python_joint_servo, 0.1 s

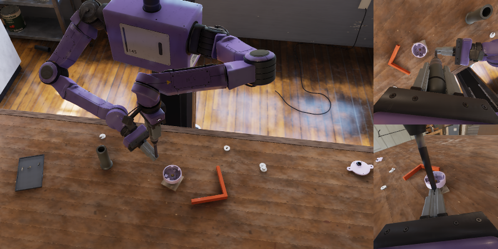R joints 51 27 93 107 -153 -23 -140, 433 152 833, 34 87 -36, 93 -36 0, 1. L joints 122 49 70 115 -36 -104 -120, 436 165 1002, 0 1 -100, -57 -82 0, 31. Torso joints 703. Base. Camera 1048 521 1923, -58 -22 -79, -36 93 0
right.servo_j([0.896, 0.471, 1.624, 1.865, -2.668, -0.405, -2.440])
right.gripper.move(0.001)
left.servo_j([2.132, 0.854, 1.227, 2.011, -0.637, -1.823, -2.089])
left.gripper.move(0.031)
torso.move(0.703)
base.move(0.000, 0.000, 0.000)

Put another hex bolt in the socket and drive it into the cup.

right.servo_j([0.897, 0.471, 1.624, 1.866, -2.667, -0.406, -2.439])
right.gripper.move(0.000)
left.servo_j([2.080, 0.862, 1.286, 2.002, -0.630, -1.871, -2.271])
left.gripper.move(0.001)
